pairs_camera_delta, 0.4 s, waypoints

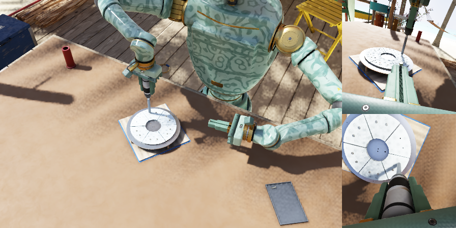R -90 -96 1158, 1 67 74, -87 -37 34, 33. L 152 35 1114, -93 -23 30, 37 -70 61, 2. Base. Camera 976, 0 -66 -75

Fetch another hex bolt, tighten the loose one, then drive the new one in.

R: position x=+1 y=+2 z=+3 rotation rx=-0.1 ry=+0.0 rz=+0.0 grip=-10 | L: position x=+0 y=+0 z=+0 grip=+3 | base forward=+0 left=+0 turn_left=+0.0
